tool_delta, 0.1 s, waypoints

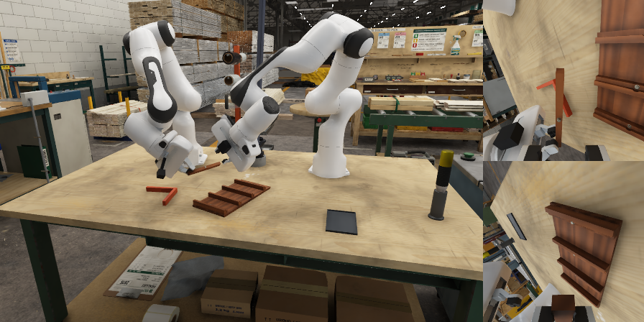R -198 400 1127, 77 63 -12, -50 71 50, 16. L -78 354 1145, -61 71 37, 53 70 -48, 36. Camera 538, -1 31 95, 100 2 0

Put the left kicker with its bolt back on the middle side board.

R500500500499500499484 L497497508501499502500
